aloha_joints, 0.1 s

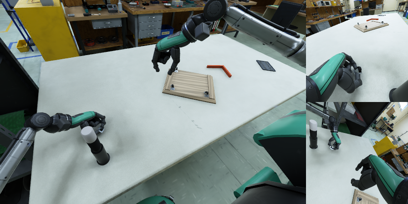R joints 77 81 -56 114 100 -67 -13, 471 -272 261, 0 0 -100, 71 70 0, 17, tips 15 24 125, 15 69 125, 7 44 74, -10 40 66, -21 39 60. L joints 35 21 -36 85 72 -64 -15, 488 -1 10, -32 -38 -87, -67 74 -7, 4, tips 18 -33 107, 18 -59 108, 7 -45 63, -10 -43 56, -22 -42 51. Torso joints 233. Base. Head -27 40. Camera 135 -39 524, 59 -35 -73, -45 -89 6
[0.615, 0.374, -0.623, 1.475, 1.248, -1.118, -0.268, 0.04, 0.018, -0.033, 0.107, 0.018, -0.059, 0.108, 0.007, -0.045, 0.063, -0.010, -0.043, 0.056, -0.022, -0.042, 0.051, 1.344, 1.407, -0.982, 1.994, 1.748, -1.164, -0.218, 0.18, 0.015, 0.024, 0.125, 0.015, 0.069, 0.125, 0.007, 0.044, 0.074, -0.010, 0.040, 0.066, -0.021, 0.039, 0.060, 0.233, 0.000, 0.000, 0.000, -0.473, 0.698]

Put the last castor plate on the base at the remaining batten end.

[0.532, 0.377, -0.570, 1.508, 1.250, -1.036, -0.161, 0.00, 0.018, -0.037, 0.103, 0.019, -0.054, 0.105, 0.007, -0.045, 0.063, -0.011, -0.042, 0.056, -0.021, -0.042, 0.051, 1.344, 1.407, -0.982, 1.994, 1.748, -1.164, -0.218, 0.18, 0.015, 0.024, 0.125, 0.015, 0.070, 0.126, 0.006, 0.043, 0.074, -0.010, 0.040, 0.066, -0.021, 0.039, 0.060, 0.233, 0.000, 0.000, 0.000, -0.471, 0.698]
